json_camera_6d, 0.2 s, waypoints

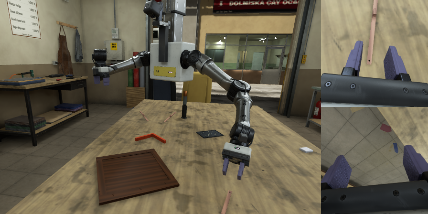R -383 -157 1201, -2 97 25, 77 18 -61, 94. L 258 236 664, -43 74 -51, -86 -15 50, 40. Base. Camera 1235, 2 -97 -25
{"right": {"position": [-0.383, -0.157, 1.201], "rotation": [0.639, -0.181, 0.747, 0.769, 0.178, -0.614], "gripper": 0.094}, "left": {"position": [0.258, 0.236, 0.664], "rotation": [-0.294, -0.651, -0.699, -0.856, -0.146, 0.496], "gripper": 0.040}, "base": [0.000, 0.000, 0.000]}

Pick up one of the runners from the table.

{"right": {"position": [-0.383, -0.157, 1.201], "rotation": [0.639, -0.181, 0.747, 0.769, 0.178, -0.614], "gripper": 0.094}, "left": {"position": [0.257, 0.241, 0.664], "rotation": [-0.294, -0.651, -0.699, -0.856, -0.146, 0.496], "gripper": 0.047}, "base": [0.000, 0.000, 0.000]}
